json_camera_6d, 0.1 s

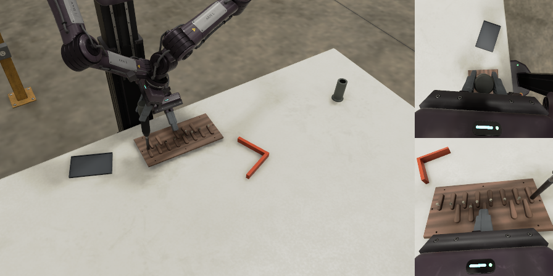R -122 -39 1546, 33 94 9, -88 35 -32, 0. L -217 -81 1357, -42 72 56, -36 -69 63, 34. Base. Camera 1148, 0 -68 -74
{"right": {"position": [-0.122, -0.039, 1.546], "rotation": [0.327, -0.027, -0.945, -0.884, 0.345, -0.316], "gripper": 0.000}, "left": {"position": [-0.217, -0.081, 1.357], "rotation": [-0.836, -0.063, -0.545, -0.356, -0.694, 0.626], "gripper": 0.034}, "base": [0.000, 0.000, 0.000]}

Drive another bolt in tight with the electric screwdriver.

{"right": {"position": [-0.123, -0.035, 1.548], "rotation": [0.333, -0.021, -0.943, -0.883, 0.344, -0.320], "gripper": 0.000}, "left": {"position": [-0.213, -0.091, 1.349], "rotation": [-0.838, -0.061, -0.542, -0.354, -0.695, 0.626], "gripper": 0.000}, "base": [0.000, 0.000, 0.000]}
